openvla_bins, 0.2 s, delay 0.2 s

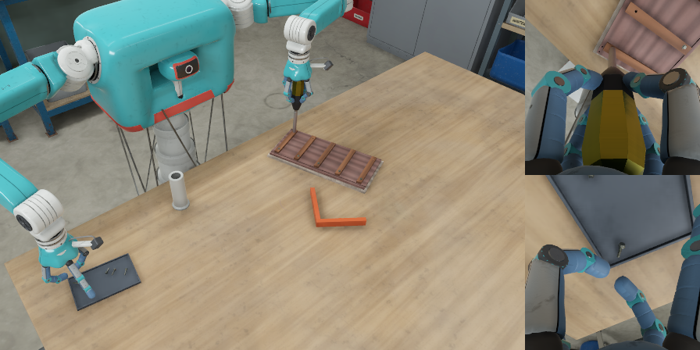R -446 230 1037, 0 74 68, -66 51 -55, 11, tips 0 -13 111, 90 0 114, 0 12 111, -95 0 110. L 104 -237 1362, 0 74 67, 72 47 -52, 26, tips 0 21 120, 21 0 121, 0 -18 120, -19 0 120. Base. Camera 903, 0 -73 -68

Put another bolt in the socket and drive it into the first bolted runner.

129 129 129 128 116 117 23 128 128 128 128 128 128 128 128 128 128 128 128 128 128 128 128 128 128 23 128 128 128 128 128 128 128 128 128 128 128 128 128 128 128
